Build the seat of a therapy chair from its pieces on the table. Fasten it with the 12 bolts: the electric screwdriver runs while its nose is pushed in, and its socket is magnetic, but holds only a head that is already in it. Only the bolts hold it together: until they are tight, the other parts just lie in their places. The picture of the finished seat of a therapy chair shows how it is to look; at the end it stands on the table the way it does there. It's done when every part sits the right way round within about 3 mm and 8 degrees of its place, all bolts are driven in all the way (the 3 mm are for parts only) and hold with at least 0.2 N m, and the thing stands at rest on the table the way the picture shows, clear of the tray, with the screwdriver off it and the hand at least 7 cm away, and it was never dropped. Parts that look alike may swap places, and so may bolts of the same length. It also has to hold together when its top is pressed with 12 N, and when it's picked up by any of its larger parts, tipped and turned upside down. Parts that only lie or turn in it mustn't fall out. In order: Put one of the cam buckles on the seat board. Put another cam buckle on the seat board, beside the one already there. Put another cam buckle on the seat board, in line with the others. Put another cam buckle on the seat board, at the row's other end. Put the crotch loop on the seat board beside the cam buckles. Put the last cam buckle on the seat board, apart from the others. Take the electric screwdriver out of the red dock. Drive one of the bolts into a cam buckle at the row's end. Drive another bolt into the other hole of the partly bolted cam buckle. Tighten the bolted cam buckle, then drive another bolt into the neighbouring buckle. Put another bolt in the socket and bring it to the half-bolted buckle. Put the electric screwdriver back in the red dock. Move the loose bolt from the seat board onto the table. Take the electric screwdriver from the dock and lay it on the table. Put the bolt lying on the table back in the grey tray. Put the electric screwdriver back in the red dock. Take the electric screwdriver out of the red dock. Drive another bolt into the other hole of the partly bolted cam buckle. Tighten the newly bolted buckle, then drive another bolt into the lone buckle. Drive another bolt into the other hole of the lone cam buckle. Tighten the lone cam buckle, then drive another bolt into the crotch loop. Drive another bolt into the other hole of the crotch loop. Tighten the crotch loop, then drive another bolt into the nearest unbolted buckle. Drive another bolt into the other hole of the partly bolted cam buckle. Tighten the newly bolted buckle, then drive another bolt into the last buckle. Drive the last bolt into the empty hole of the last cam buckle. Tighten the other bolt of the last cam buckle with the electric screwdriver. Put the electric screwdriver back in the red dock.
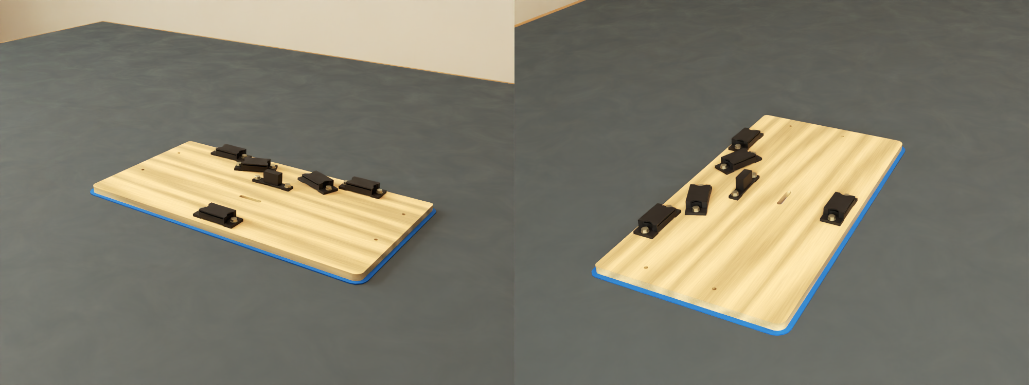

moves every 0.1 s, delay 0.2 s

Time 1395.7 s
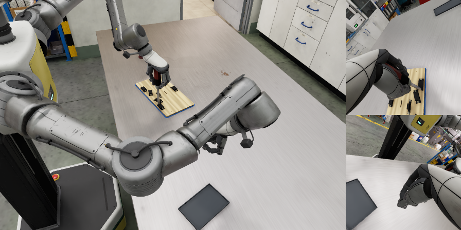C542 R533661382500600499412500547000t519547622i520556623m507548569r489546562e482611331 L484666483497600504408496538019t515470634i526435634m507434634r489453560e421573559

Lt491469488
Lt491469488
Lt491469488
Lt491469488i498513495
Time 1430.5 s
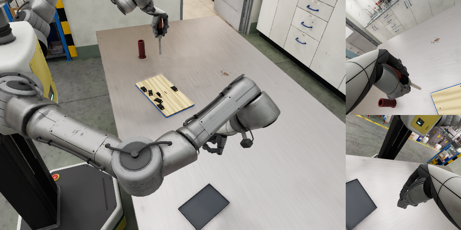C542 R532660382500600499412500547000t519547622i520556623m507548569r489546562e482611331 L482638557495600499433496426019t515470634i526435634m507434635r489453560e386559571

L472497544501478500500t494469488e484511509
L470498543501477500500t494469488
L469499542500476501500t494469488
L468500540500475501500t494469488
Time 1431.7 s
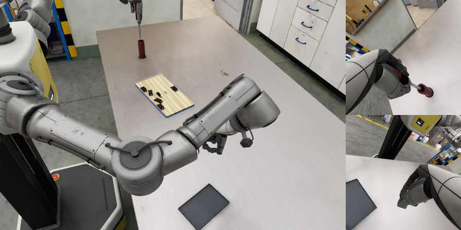C542 R532660382500600499412500547000t519547622i520556623m507548569r489546562e482611331 L453640601498600495513496401019t515470634i526435634m507434635r489453560e369567577

Lt494469488
Lt494469488
Lt494469488
Lt494469488
L499498499500499500500t494469488
Lt494469488
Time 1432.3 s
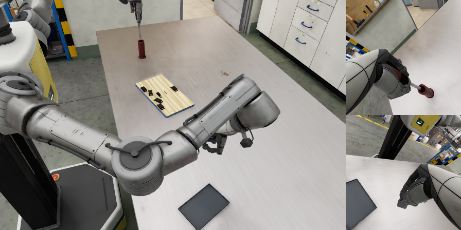C542 R532660382500600499412500547000t519547622i520556623m507548569r489546562e482611331 L453639601498600496513496401019t515470634i526435634m507434635r489453560e369567577

Lt494469488
Lt494469488
Lt494469488
Lt494469488
Lt494469488
Lt494469488
Lt494469488
Lt494469488
Lt494469488
Lt494469488
Lt494469488
Lt494469488
L499499500t494469488
L499502501t494469488
L500506502t494469488
L500515502t494469488
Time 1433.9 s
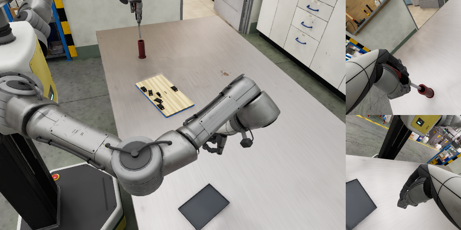C542 R532660382500600499412500547000t519547622i520556623m507548569r489546562e482611331 L453640601498600496514496401019t515470634i526435634m507434635r489453560e369567577

L499523501t495469488
L498529499t495469488
L498530499t495469488
L499529499t495469488
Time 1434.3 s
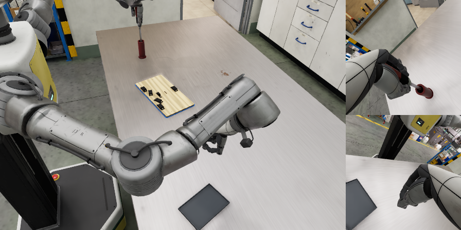C542 R532660382500600499412500547000t519547622i520556623m507548569r489546562e482611331 L454648602498600496514496401019t515470634i526435634m507434635r489453560e372570578

L499526498t495469488
L499519499t495469488
L498513500t495469488
L498508499t495469488
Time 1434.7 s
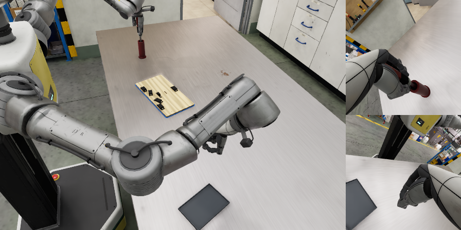C542 R532660382500600499412500547000t519547622i520556623m507548569r489546562e482611331 L454662602497600496514496401019t515470634i526435634m507434635r489453560e375574579

L499507498t495469488
L500507499t495469488
L500506499t495469488
L499503499t495469488e504506502
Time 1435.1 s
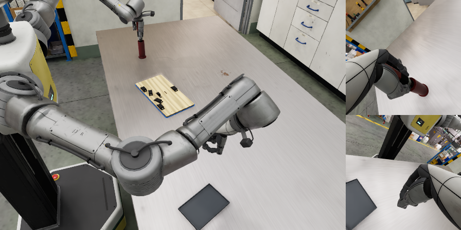C542 R532660382500600499412501547000t519547622i520556623m507548569r489546562e482611331 L453666602498600496514496401019t515470634i526435634m507434635r489453560e376576580

L499501499t495469488
Lt495469488
Lt495469488
Lt495469488
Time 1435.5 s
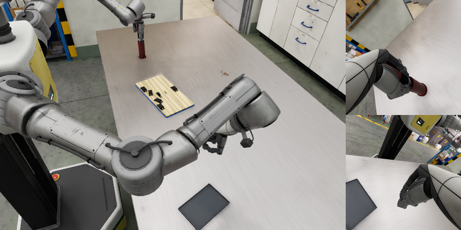C542 R532660382500600499412500547000t519547622i520556623m507548569r489546562e482611331 L454668601498600496514496401019t515470634i526435634m507434635r489453560e377577580

Lt495469488
Lt495469488
Lt495469488
Lt495469488
Lt497471490i497512496
L499499500t497485496i498506498m500506497
Lt500501500i501500500m500501500
Li500499500m500499500
Li500499500
Lt500499500i500499500m500499500
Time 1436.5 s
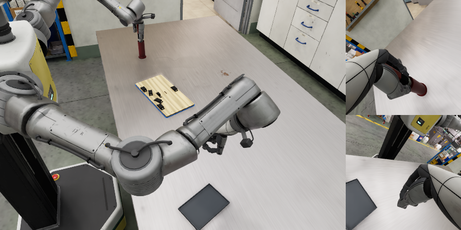C542 R532660382500600499412500547000t519547622i520556623m507548569r489546562e482611331 L454668602498600496514496401023t515473634i527434635m507433635r489453560e377577580

Lt500500499i500498500m500498500
Lt500503499i500495500m500494500r500501501
Lt499506499i500490500m500490500r500502505
Lt499509500i500488501m500488501r500503507
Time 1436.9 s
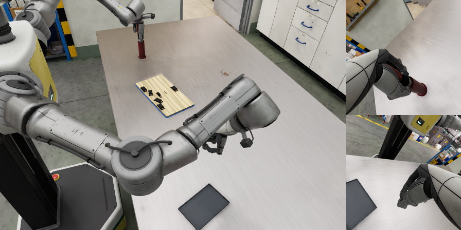C542 R532660382500600499412500547000t519547622i520556623m507548569r489546562e482611331 L454668602498600496514496401027t514475634i526431635m507430635r489453560e377577580

Lt498509500i499487500m500488500r500503507
Li499490500m500491500r500501506
Lt500502500i499494500
hold
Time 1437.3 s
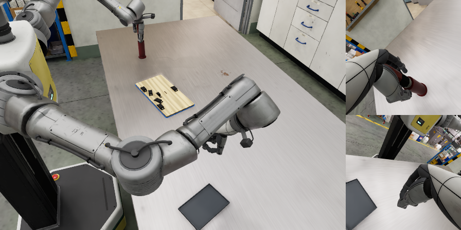C542 R532660382500600499412500547000t519547622i520556623m507548569r489546562e482611331 L454668602498600496514496401052t513484634i526416635m507416635r489457569e377577580

Lr500500501
L499495500
L499489500
L499478499
L499467499
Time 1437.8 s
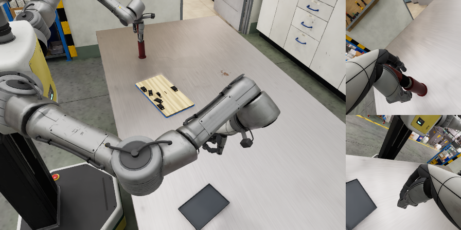C542 R532660382500600499412500547000t519547622i520556623m507548569r489546562e482611331 L454667602498600496514496401054t513484634i525414635m507414635r489457571e376576580

L499460500
L499457500
L498457500
L499459500
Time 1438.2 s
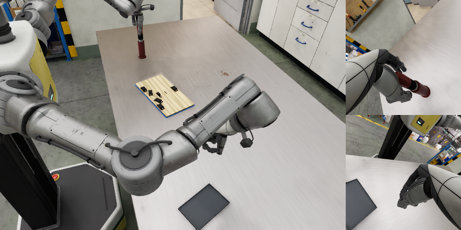C542 R532660382500600499412500547000t519547622i520556623m507548569r489546562e482611331 L454653602498600496514496401054t513484634i525414635m507414635r489457571e371573580

L500466500
L500475499
L499485499
hold
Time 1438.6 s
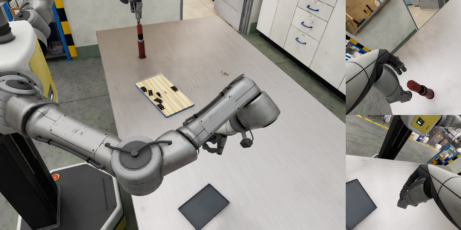C542 R532660382500600499412500547000t519547622i520556623m507548569r489546562e482611331 L454637602498600496514496401054t513484634i525414635m507414635r489457571e368570579

hold
hold
hold
hold
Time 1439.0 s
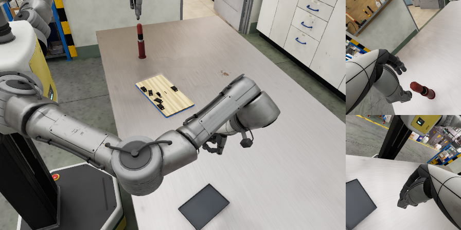C542 R532660382500600499412500547000t519547622i520556623m507548569r489546562e482611331 L453634602498600496514496401054t513484634i525414635m507414635r489457571e368569579

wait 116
Rt499500499i500499499m500500501r501500501
Rt498490500i499509500m500498504r501499504
Rt496479501i497520501m500497506r501497507
Rt496478501i497521501m499499508r500498507
Rr500499506
Rm500501505
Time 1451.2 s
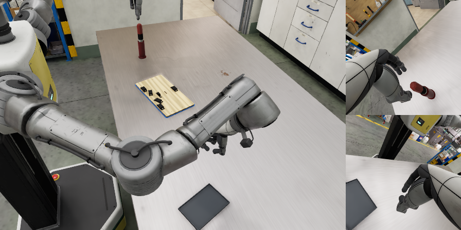C542 R532660382500600499412500547014t516529623i517573624m507546575r490543568e482611331 L453634602498600496514496401054t513484634i525414635m507414635r489457571e368569579

hold
hold
hold
hold
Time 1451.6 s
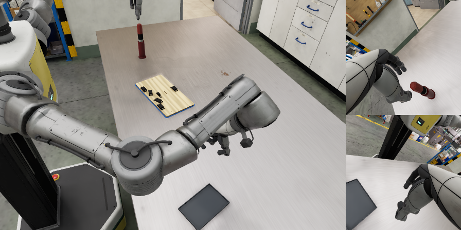C542 R532660382500600499412500547024t515523622i517578624m507547580r490543571e482611331 L453634602498600496514496401054t513484634i525414635m507414635r489457571e368569579

hold
hold
hold
hold
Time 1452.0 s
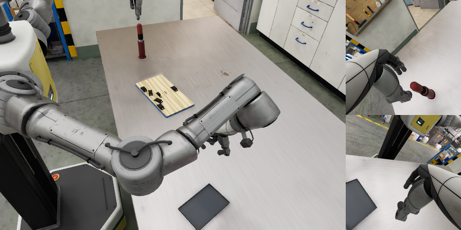C542 R532660382500600499412500547024t515523622i517578624m507547580r490543571e482611331 L453634602498600496514496401054t513484634i525414635m507414635r489457571e368569579

hold
hold
hold
hold
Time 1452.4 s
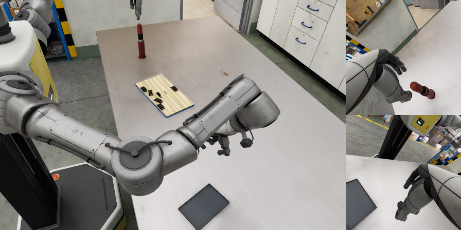C542 R532660382500600499412500547024t515523622i517578624m507547580r490543571e482611331 L453634602498600496514496401054t513484634i525414635m507414635r489457571e368569579

done
